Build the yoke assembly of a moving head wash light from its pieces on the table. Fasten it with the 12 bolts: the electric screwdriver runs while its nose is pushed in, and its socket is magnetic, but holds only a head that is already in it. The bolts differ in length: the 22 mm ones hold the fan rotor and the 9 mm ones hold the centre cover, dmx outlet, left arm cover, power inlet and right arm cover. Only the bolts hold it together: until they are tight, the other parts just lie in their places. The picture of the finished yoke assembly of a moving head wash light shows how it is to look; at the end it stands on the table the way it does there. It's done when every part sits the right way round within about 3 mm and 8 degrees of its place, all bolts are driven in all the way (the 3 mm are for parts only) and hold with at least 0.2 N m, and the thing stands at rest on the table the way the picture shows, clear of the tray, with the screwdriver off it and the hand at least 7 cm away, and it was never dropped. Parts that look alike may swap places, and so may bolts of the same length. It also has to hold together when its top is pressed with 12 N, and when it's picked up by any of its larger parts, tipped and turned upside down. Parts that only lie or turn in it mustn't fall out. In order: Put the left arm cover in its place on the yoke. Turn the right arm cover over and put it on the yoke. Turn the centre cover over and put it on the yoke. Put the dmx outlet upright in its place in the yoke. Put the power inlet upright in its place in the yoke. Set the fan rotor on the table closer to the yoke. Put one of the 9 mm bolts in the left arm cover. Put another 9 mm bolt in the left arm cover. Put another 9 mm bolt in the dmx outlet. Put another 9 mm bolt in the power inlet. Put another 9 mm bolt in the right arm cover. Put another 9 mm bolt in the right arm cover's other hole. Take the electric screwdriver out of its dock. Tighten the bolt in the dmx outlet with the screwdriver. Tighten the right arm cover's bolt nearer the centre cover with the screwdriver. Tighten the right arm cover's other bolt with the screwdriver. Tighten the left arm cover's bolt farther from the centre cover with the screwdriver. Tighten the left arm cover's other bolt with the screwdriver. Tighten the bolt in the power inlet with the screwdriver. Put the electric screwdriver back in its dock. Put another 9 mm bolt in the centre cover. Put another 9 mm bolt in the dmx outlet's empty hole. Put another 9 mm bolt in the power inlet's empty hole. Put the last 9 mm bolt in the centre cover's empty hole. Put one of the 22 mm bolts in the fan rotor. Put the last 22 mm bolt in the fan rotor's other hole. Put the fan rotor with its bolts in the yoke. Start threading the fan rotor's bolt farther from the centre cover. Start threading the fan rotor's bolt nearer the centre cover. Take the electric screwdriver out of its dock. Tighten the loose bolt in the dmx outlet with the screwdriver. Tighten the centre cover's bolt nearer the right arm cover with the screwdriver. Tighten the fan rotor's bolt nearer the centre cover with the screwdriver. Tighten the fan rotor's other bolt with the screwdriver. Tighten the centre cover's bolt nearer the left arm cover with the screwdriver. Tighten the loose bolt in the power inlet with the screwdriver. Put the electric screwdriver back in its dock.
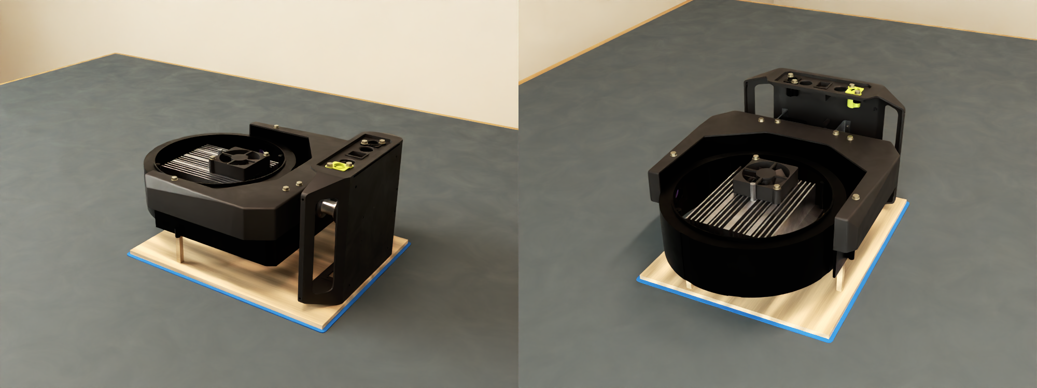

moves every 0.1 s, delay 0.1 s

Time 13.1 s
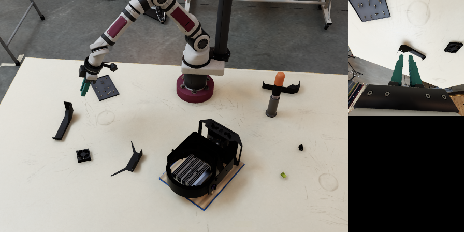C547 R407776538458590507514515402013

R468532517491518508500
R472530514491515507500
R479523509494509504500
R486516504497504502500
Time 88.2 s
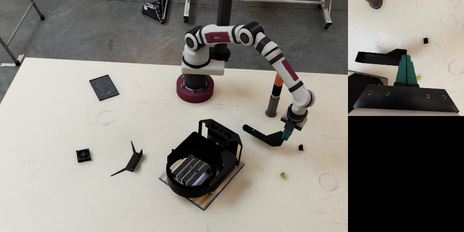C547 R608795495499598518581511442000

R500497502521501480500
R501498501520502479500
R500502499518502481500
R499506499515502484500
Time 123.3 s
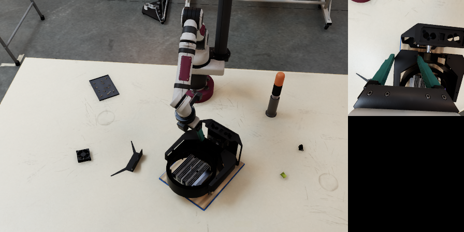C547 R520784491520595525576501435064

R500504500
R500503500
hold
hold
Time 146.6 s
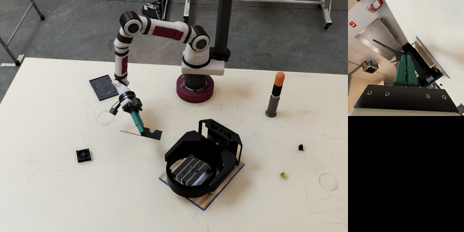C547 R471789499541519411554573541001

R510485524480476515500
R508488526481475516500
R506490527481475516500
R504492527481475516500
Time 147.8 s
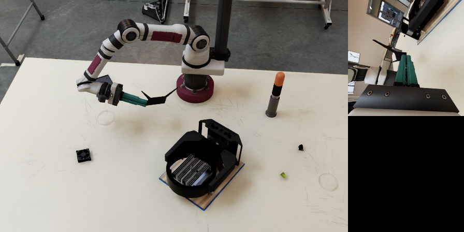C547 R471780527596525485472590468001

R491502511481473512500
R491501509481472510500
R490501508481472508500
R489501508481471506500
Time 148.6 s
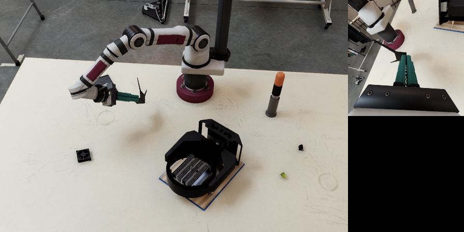C547 R462780534577551538508551414001

R484499507486468497500
R484498507488468495500
R483498506489468494500
R482497506490468493500
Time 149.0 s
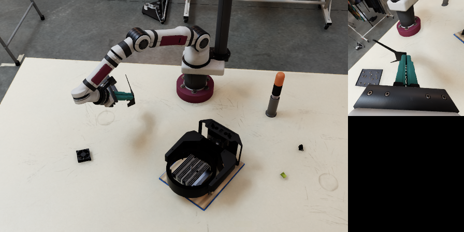C547 R456779536558558558550531419001

R481496506491467491500
R480496505494467489500
R480496504496468488500
R479496503497468487500
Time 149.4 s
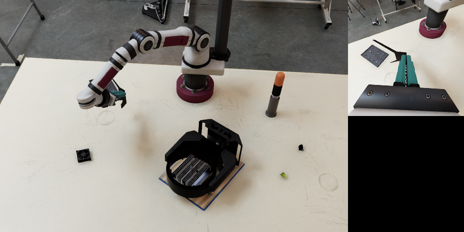C547 R448777539534559573586513450001

R478495503498469486500
R478495502500469485500
R477496501502469484500
R477496500504470484500
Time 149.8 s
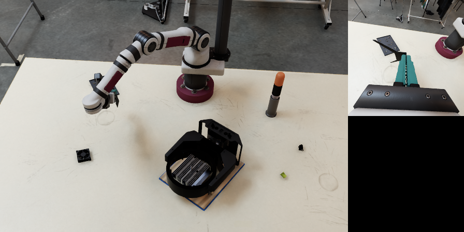C547 R439775540511555583599491493001

R478497500506470483500
R479499499506472483500
R482502499506476485500
R488508499505484490500
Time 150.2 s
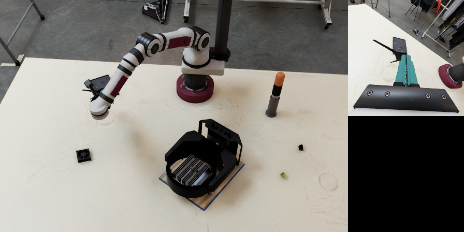C547 R430774540488548587589466531001

R495514499
R502515495
R507511490500500500500
R510510488
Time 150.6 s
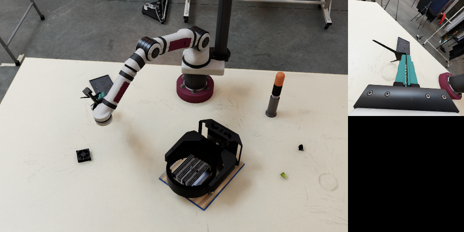C547 R429779539482545587583459538001

R510511488
R510512489
R510513490
R511514490
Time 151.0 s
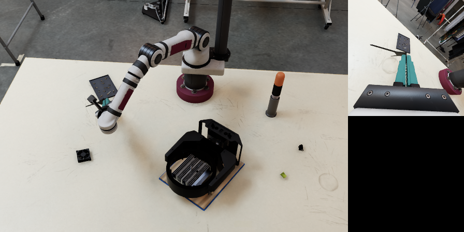C547 R434782533482545588583459538001

R511515491
R510515492
R510515493
R510516494
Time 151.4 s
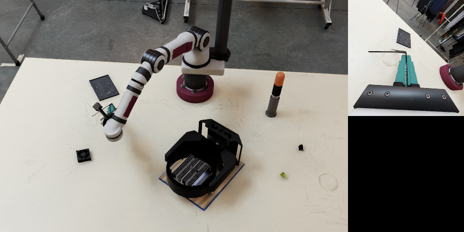C547 R438788529482545588583459538001

R510516495
R509516496
R509517497
R510518497
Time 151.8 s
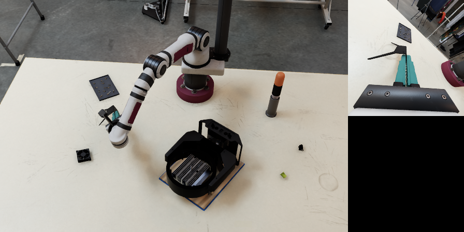C547 R442794527482545588583459538001

R510517498
R509517499
R508517500
R507515501
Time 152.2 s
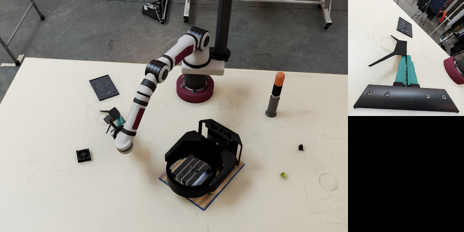C547 R446802527482545587583459538001

R506513501
R505510501
R504509502498500499500
R504508502
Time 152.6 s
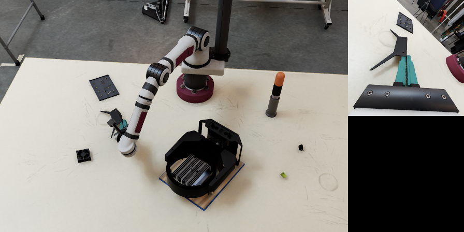C547 R449806527482545587583459538001

R503507502
R502505501
hold
hold
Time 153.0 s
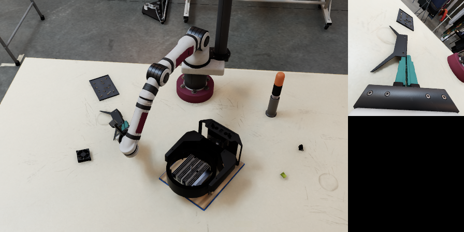C547 R450809528482546587583459539001

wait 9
R500501500500500500514
R500501500500500500505
R500501500500500500508
hold
hold
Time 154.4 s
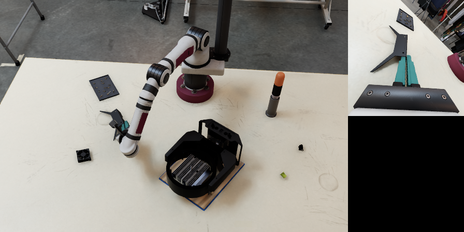C547 R450809528482546587583459539003

hold
hold
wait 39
R501498498
R502495492
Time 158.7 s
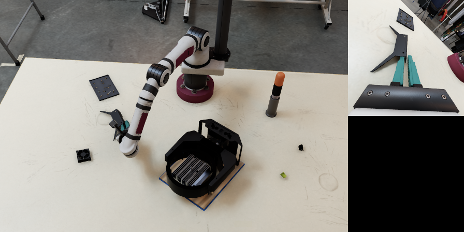C547 R450809528482546587583459539009

R502492486
R502490484499501499500
R501489488495504496500
R497489497488509491500
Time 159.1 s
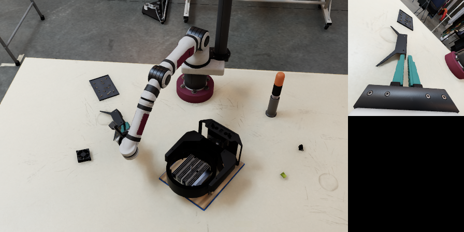C547 R451806522484548586583458538009

R492490506482512488536
R490490510479513489500
R488490510478513490500
R485491510477512490500
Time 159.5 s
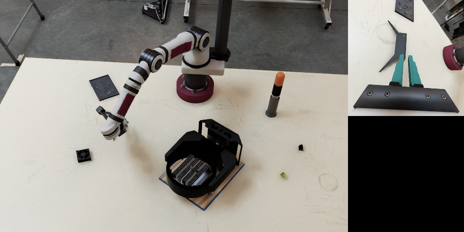C547 R447801525507569572582455536019

R483493511476511491500
R483494512476512491500
R484495511477512491500
R486496509477511492500
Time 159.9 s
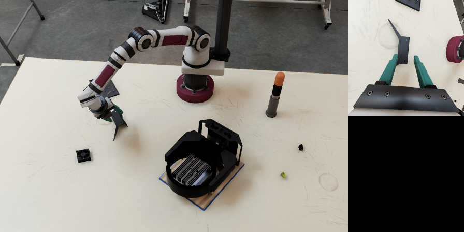C547 R440798530528587541582456537045

R490500507481509495500
R497506505490505498500
R502509503497502499500
hold
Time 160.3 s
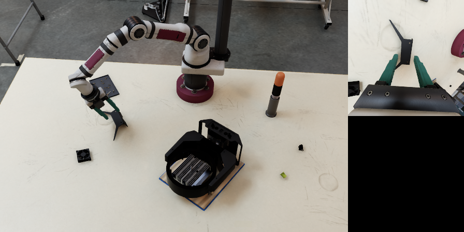C547 R437798533537591518583459538045

R501502500
hold
hold
hold
hold
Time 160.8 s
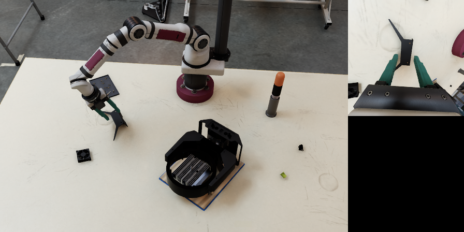C547 R437800533538591518583458537045

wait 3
R501502501
R503507502
R505511503
R505514503
R505513503
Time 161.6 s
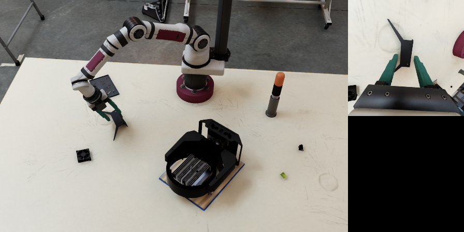C547 R438803534538591518583458537045

R504509502
R502505501
R501503500
hold
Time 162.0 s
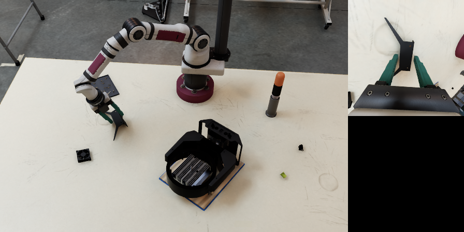C547 R440807535538591518583458537045

hold
R500500500500500500460
R500500500500500500460
R500500500500500500460
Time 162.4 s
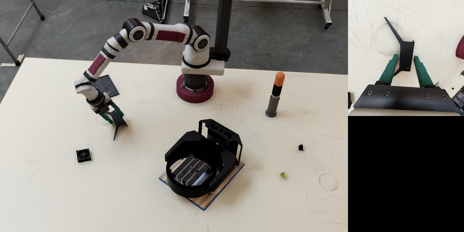C547 R440807535538591518583458537042

R500500500500500500490
R500500500500500500490
R500500500500500500490
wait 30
R500499500
R500494500
R500487499
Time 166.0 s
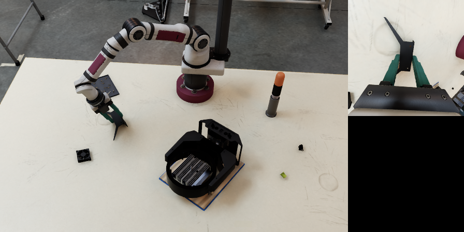C547 R440807535538591518583458537034

R506481495
R514478489499499499500
R524476482499498499500
R532475476498497498500
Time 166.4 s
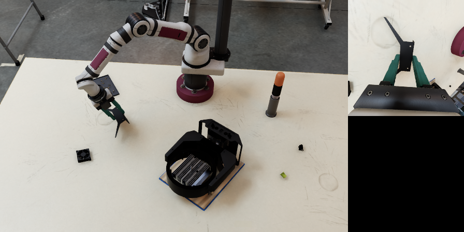C547 R444798532537591517583459539034

R537476474498497498500
R540478474497497498500
R541479475497496498500
R542478475497496499500
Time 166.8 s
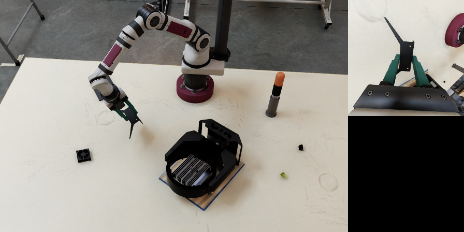C547 R460789521537591516580460544034

R542479475496496499500
R542479476496495500500
R541480476496495500500
R541482476496495501500
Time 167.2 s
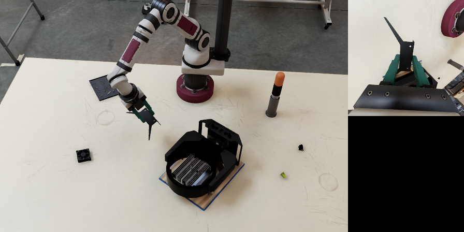C547 R476781512535592514578462551034

R542483475496494502500
R542484474496493504500
R542486474496493505500
R541488474495493506500
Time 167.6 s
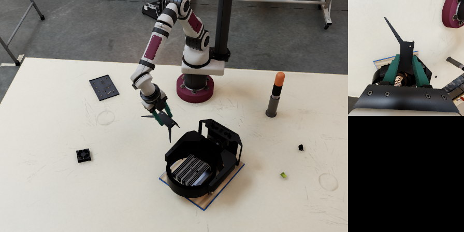C547 R495773501528595512574470561034

R543490474495493507500
R543493474495494508500
R544496475495494508500
R545498476495494509500
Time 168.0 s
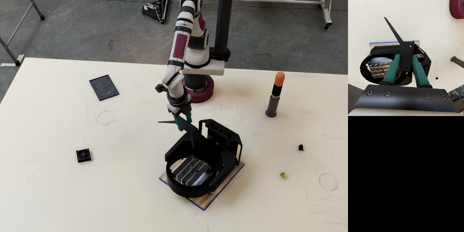C547 R513769490515598509570483569034

R545501479494495509500
R543505481494496508500
R534509487495497505500
R523512492496498503500
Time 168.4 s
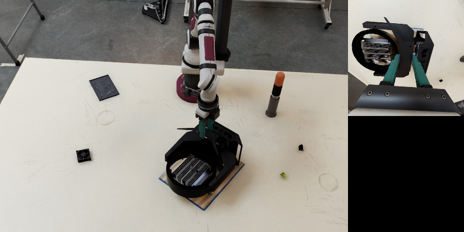C547 R532771482501600502566497575034

R512513496
R504512498
R500508500
R499504500
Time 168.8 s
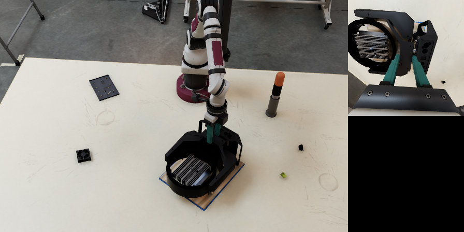C547 R536776481500600500565500576034

hold
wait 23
R500501500
R500503500
R500505500
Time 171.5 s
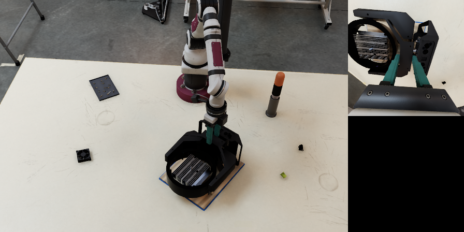C547 R536776481500600500565500576034

R500506500
R500505500
R500505500
R500505500
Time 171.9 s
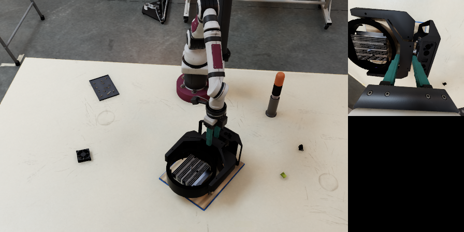C547 R536779481500600500565500576034

R500505500
R500505500
R500505500
R500505500
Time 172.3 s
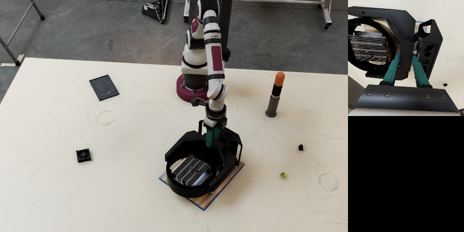C547 R536781481500600500565500576034

R500505500
R499505500
R499505499
R499504499
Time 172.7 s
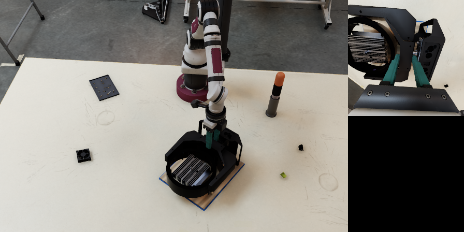C547 R536783481500600500565500576034

R499504499
hold
R500501500
hold
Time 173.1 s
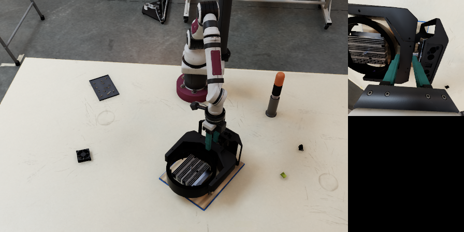C547 R535785481500600500565500576034

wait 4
R500500500500500500514
R499500499500500500504
hold
hold
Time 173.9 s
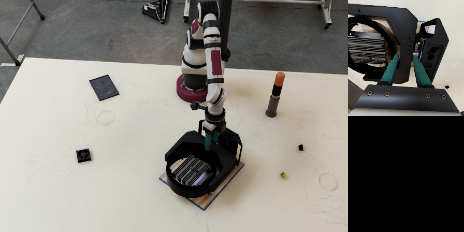C547 R535785481500600499565500576046

hold
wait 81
R500499500
R500493500
R500485499
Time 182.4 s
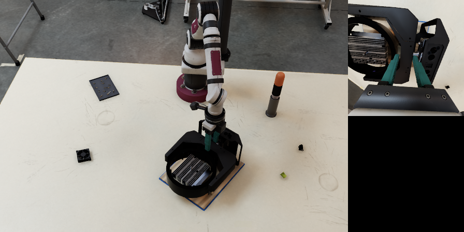C547 R535785481500600500565500576038

R500478500
R502475500500498500500
R513473500500492499500
R526474499500484497500
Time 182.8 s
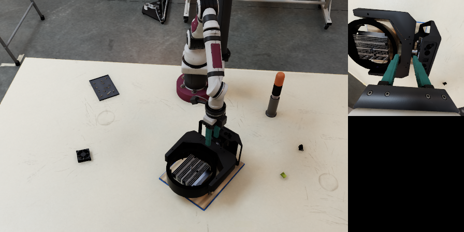C547 R536776481500600499564500576038

R540482500501476495500
R550491502502470494488
R555500504502467493500
R555507506502467492500
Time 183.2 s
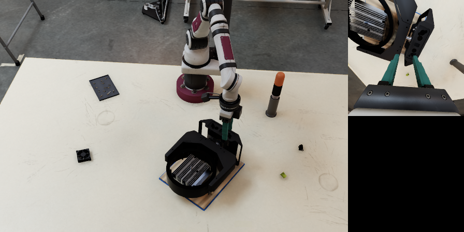C547 R550768481506600501537497593036

R554513507502467492500
R553518507502468492500
R551521507502469492500
R550523507502470492500
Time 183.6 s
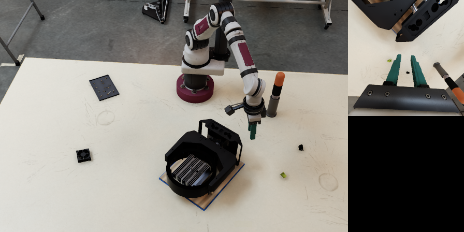C547 R572773484513599510489492599026

R549525507502470491500
R548526507501469491500
R548527507500469490500
R547528508499470490500
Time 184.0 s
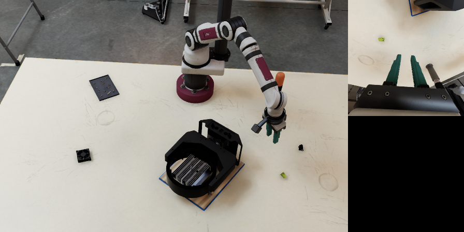C547 R592783487516597520446492584026

R547528509499469489500
R546527510498469489500
R543526511497471489500
R537525511497475490500
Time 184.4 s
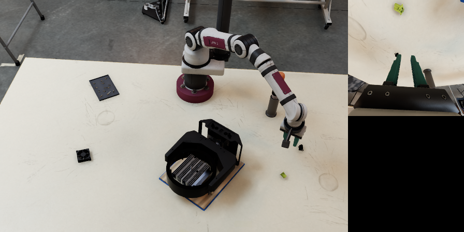C547 R611794490518594528414502551026

R525522509498484493500
R513517505
R505510502499499498500
hold
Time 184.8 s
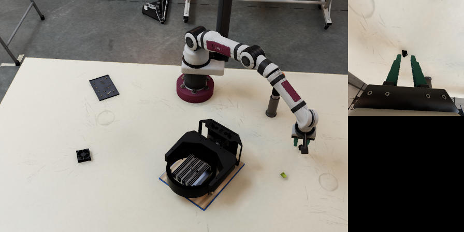C547 R622803494520593530405511528026

hold
R500500499500500500500
hold
hold
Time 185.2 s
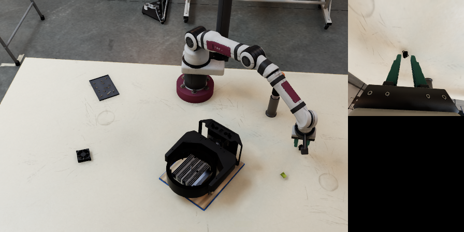C547 R623804494521593530405512528026

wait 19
R501501501
R502506502500500501500
R503511504
R503514504
